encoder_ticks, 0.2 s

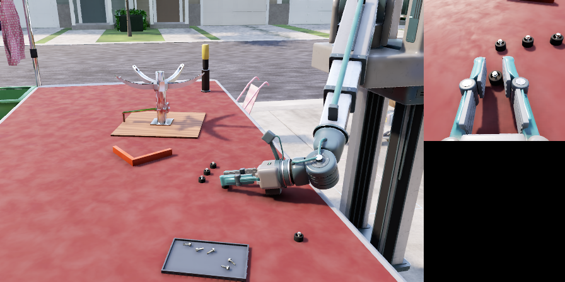R joints -54 59 99 100 -81 -77 -56, 574 345 27, 84 -48 -25, -51 -86 -8, 20. Torso joints 694. Base. Camera 783 1169 456, -19 -91 -36, -98 20 0
1434,2717,99,100,1125,1169,1414,20,694,0,0,2048

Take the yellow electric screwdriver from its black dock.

1430,2722,98,98,1129,1165,1409,20,694,0,0,2048
